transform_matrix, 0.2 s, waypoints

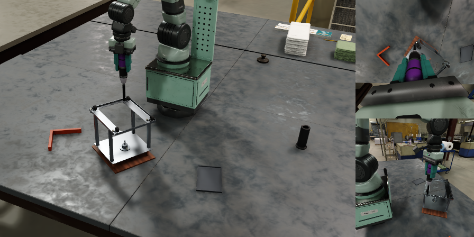R 329 -108 332, -1 0 -100, -21 98 0, 33. Camera 1627 648 1026, -79 -31 -53, -39 92 4
matrix: -0.979 -0.206 -0.005 0.329 -0.206 0.979 0.002 -0.108 0.005 0.003 -1.000 0.332; gripper: 0.033

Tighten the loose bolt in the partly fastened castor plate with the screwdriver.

matrix: -0.979 -0.206 0.000 0.329 -0.206 0.979 0.000 -0.108 0.000 0.000 -1.000 0.329; gripper: 0.000
